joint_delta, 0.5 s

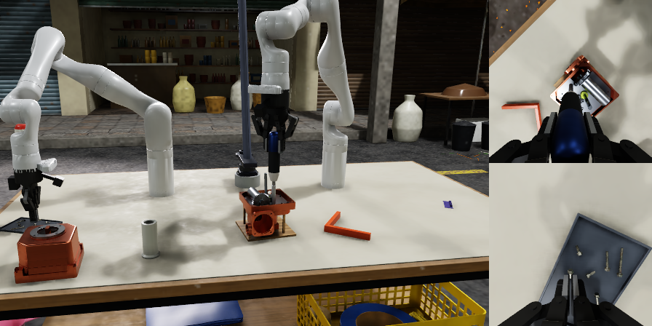R joints -92 56 -57 106 60 54 99, 295 -703 34, 0 0 -100, 100 3 0, 2. L joints 41 32 3 71 -1 77 1, 474 -5 267, 2 0 -100, -64 -77 -1, 32. Camera 1592 -265 513, -96 15 -25, 16 99 0

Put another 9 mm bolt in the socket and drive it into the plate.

R504478425521381559495499 L499485498385499626499468
